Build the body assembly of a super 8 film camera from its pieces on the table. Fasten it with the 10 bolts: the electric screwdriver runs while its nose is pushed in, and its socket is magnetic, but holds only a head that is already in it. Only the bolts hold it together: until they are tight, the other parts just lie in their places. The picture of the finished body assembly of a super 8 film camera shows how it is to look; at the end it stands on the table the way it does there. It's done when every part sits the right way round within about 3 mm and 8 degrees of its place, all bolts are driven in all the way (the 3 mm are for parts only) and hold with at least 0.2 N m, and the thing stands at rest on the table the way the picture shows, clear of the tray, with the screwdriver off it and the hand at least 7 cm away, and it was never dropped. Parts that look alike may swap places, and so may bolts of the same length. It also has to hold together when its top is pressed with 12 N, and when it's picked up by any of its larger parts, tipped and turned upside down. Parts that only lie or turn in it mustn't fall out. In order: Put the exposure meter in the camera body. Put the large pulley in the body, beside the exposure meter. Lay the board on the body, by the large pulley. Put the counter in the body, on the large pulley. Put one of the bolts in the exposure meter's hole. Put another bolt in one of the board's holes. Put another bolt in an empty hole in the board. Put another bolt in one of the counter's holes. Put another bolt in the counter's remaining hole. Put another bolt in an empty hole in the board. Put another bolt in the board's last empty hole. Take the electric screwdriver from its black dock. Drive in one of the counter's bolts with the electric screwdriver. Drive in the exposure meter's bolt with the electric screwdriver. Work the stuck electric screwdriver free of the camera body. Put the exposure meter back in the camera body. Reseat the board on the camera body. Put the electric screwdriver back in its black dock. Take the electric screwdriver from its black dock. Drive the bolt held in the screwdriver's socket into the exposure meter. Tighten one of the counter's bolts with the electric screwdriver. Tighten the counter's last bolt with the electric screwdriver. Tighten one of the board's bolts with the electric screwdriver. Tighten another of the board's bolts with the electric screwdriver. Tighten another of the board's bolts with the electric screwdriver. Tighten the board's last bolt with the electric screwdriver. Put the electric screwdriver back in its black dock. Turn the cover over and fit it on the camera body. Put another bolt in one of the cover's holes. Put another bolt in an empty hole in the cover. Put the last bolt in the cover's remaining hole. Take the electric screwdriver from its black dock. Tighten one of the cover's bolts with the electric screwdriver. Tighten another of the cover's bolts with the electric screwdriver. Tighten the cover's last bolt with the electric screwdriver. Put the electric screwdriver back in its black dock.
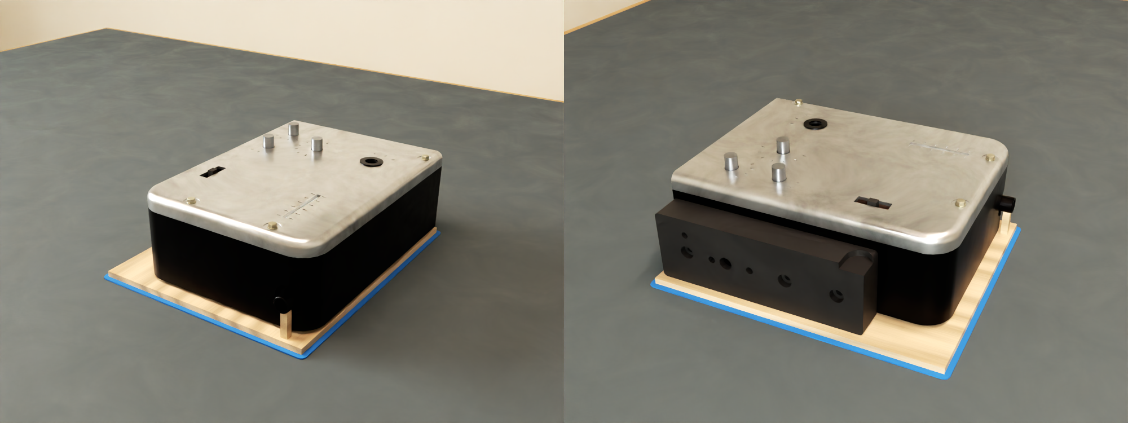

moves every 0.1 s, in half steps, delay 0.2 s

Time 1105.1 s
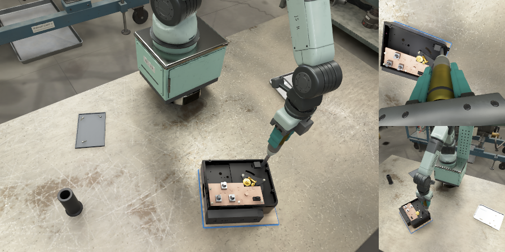C553 R572657357498600500582501557034e546544411

hold
hold
hold
hold
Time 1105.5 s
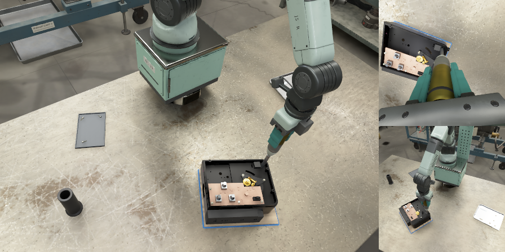C553 R572657357498600500582501557034e546544411

hold
hold
hold
hold
